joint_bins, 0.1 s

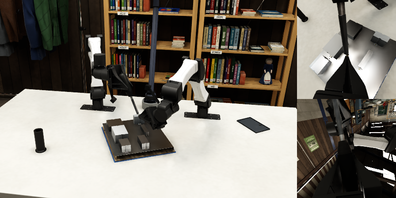R joints 22 -22 140 -35 50 2, 365 -57 263, 47 88 8, -88 47 -4, 32. L joints 21 39 66 74 43 69, 403 5 144, -25 -69 -68, -78 56 -28, 1. Camera 1689 208 791, -91 -12 -40, -14 99 2

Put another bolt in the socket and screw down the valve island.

128 128 128 127 128 128 76 128 128 127 128 129 128 0
